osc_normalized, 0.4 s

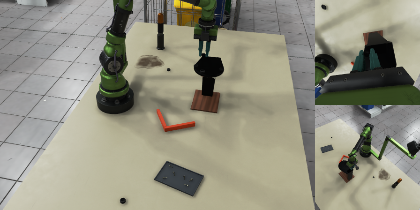R 370 154 219, -1 -1 -100, 100 2 -1, 18. Camera 465 -1109 898, -19 77 -61, 97 23 -1

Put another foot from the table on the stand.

[0.006, 0.001, -0.050, 0.000, 0.000, 0.000, 0.66]
